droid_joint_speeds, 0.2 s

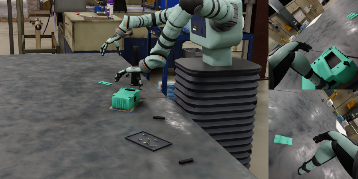R joints 35 72 -33 120 68 -81 76, 488 -301 149, 0 0 -100, 100 0 0, 81, tips 12 -10 103, 20 89 104, 6 90 105. L joints 104 60 -137 113 139 33 -40, 497 171 97, 16 -22 -96, -83 49 -25, 81, tips 13 18 99, 18 -97 100, 4 -98 101. Torso joints 246. Base. Camera 910 1851 566, -24 -93 -27, -97 25 3

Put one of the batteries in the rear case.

[0.00, 0.00, 0.00, 0.00, 0.00, 0.00, 0.00, 0.00, 0.000, 0.000, 0.000, 0.000, 0.000, 0.000, 0.000, 0.000, 0.000, 0.01, 0.47, 0.02, 0.02, -0.39, -0.71, 0.19, 0.00, 0.000, 0.000, 0.000, 0.000, 0.000, 0.000, 0.000, 0.000, 0.000, 0.000, 0.000, 0.000, 0.00]
